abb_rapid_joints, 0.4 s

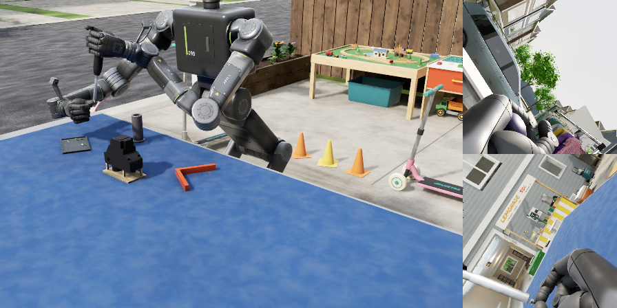R joints 38 31 -32 67 141 -76 2, 476 -116 941, -57 80 19, 81 58 -1, 0, tips 17 40 106, 19 53 108, 7 44 69, -10 41 61, -22 40 56. L joints 46 -1 -58 112 -45 -57 149, 476 -144 1178, 50 -82 29, -81 -56 -17, 0, tips 36 -63 103, 20 -36 70, 5 -35 69, -9 -31 65, -22 -31 60. Torso joints 271. Base. Camera 1397 1328 1423, -69 -62 -38, -66 75 0
T_ROB_R: MoveAbsJ [37.6,30.6,-32.2,66.5,140.7,-76.4,1.9], vmax, fine, tool0;
T_ROB_R: g_MoveTo 0.0;
T_ROB_R: Set_thumb [17.2,40.4,106.2];
T_ROB_R: Set_index [19.0,52.7,108.3];
T_ROB_R: Set_middle [6.7,43.9,69.1];
T_ROB_R: Set_ring [-9.6,40.9,61.5];
T_ROB_R: Set_little [-21.6,39.9,55.6];
T_ROB_L: MoveAbsJ [45.5,-1.2,-58.4,112.3,-44.6,-57.2,148.9], vmax, fine, tool0;
T_ROB_L: g_MoveTo 0.0;
T_ROB_L: Set_thumb [35.7,-63.5,102.8];
T_ROB_L: Set_index [19.7,-36.0,69.5];
T_ROB_L: Set_middle [5.3,-34.6,69.3];
T_ROB_L: Set_ring [-9.1,-30.9,64.8];
T_ROB_L: Set_little [-21.9,-31.5,60.1];
Set_torso [271.2];
Set_base [0.0,0.0,0.0];

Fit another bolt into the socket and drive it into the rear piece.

T_ROB_R: MoveAbsJ [38.7,30.1,-32.5,65.3,140.6,-77.9,2.1], vmax, fine, tool0;
T_ROB_R: Set_thumb [17.4,41.3,106.0];
T_ROB_R: Set_index [19.1,51.5,107.8];
T_ROB_R: Set_middle [6.7,43.9,69.2];
T_ROB_R: Set_ring [-9.6,40.9,61.6];
T_ROB_R: Set_little [-21.3,39.7,54.9];
T_ROB_L: MoveAbsJ [45.7,-1.2,-58.4,112.4,-44.2,-57.4,148.5], vmax, fine, tool0;
T_ROB_L: Set_thumb [34.8,-65.6,102.3];
T_ROB_L: Set_index [21.4,-45.8,54.8];
T_ROB_L: Set_middle [5.5,-44.5,62.2];
T_ROB_L: Set_ring [-10.1,-41.3,54.7];
T_ROB_L: Set_little [-21.7,-40.3,48.8];
Set_base [0.0,0.1,0.0];
